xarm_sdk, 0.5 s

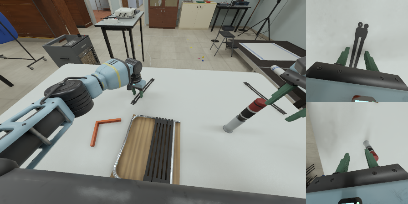R 399 -329 287, 0 0 -100, 94 35 0, 46. L 674 148 22, 0 0 -100, 38 92 0, 45. Base. Head 5 50. Camera 203 7 511, 64 5 -76, 8 -100 0
right.set_servo_cartesian([398.6, -329.1, 286.6, 179.9, -0.1, 110.2])
right.set_gripper_position(356)
left.set_servo_cartesian([673.7, 147.6, 21.6, -179.9, 0.2, 157.5])
left.set_gripper_position(350)
base.move(0.0, 0.0, 0.0)
head.move(4.9, 49.7)

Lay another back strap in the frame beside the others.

left.set_servo_cartesian([674.8, 147.2, 14.5, -179.9, 0.2, 157.5])
left.set_gripper_position(296)
base.move(0.0, -0.2, 0.0)
